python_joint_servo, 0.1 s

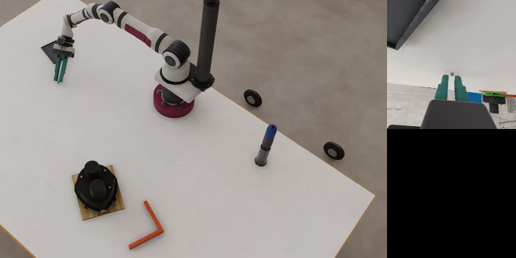R joints 83 77 57 23 95 15, 239 -428 19, 73 37 -58, -46 89 0, 11. Camera 989 764 1655, -47 -31 -83, -63 78 6
arm.servo_j([1.450, 1.336, 0.992, 0.402, 1.650, 0.268])
arm.gripper.move(0.011)

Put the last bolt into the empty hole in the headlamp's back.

arm.servo_j([1.455, 1.303, 1.082, 0.478, 1.568, 0.286])
